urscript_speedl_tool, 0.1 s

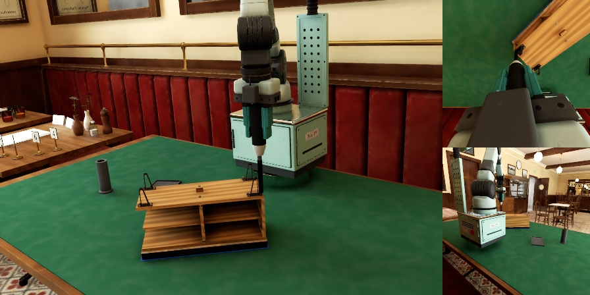R 66 276 990, -1 100 1, -88 -2 47, 33. Camera 573, -2 30 95, 100 8 0

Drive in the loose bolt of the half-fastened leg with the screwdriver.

speedl(in_tool([0.006, -0.003, 0.000, 0.00, 0.00, 0.00]), a=5)
rq_move(254)
